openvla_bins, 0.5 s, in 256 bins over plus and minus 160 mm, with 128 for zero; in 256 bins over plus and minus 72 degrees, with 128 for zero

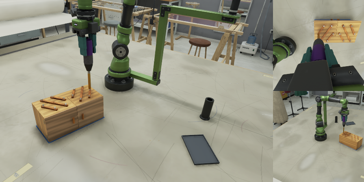R -191 -158 813, -5 87 49, -59 37 -72, 37. Camera 1348, 6 -86 -51

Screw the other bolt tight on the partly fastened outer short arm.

128 132 129 128 128 128 73
